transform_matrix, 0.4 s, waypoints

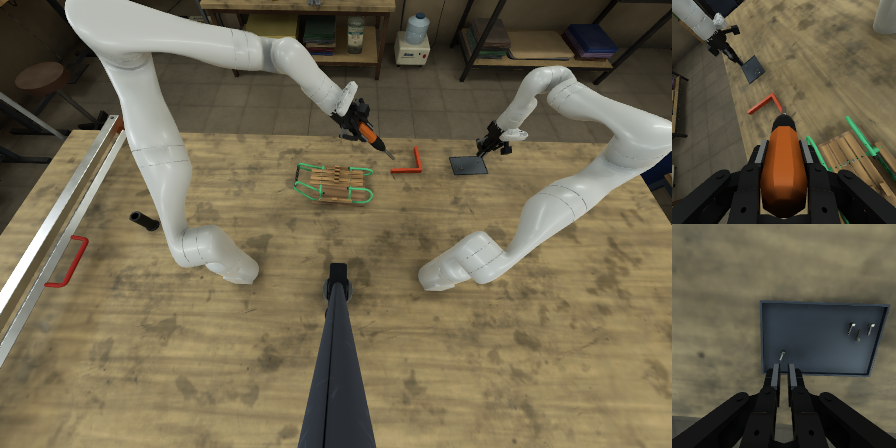R 588 -602 52, 0 0 -100, -11 99 0, 8. L 479 -72 252, 2 -69 -73, -84 39 -39, 33. Camera -101 2 803, 41 1 -91, 3 -100 0
right matrix: -0.994 -0.108 -0.004 0.588 -0.108 0.994 0.001 -0.602 0.004 0.002 -1.000 0.052; gripper: 0.008
left matrix: -0.547 -0.837 0.017 0.479 -0.616 0.389 -0.685 -0.072 0.567 -0.385 -0.728 0.252; gripper: 0.033

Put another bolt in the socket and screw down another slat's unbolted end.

right matrix: -0.996 0.093 -0.002 0.590 0.093 0.996 0.001 -0.606 0.002 0.001 -1.000 0.037; gripper: 0.009
left matrix: -0.547 -0.837 0.017 0.480 -0.614 0.387 -0.688 -0.072 0.569 -0.387 -0.725 0.253; gripper: 0.023
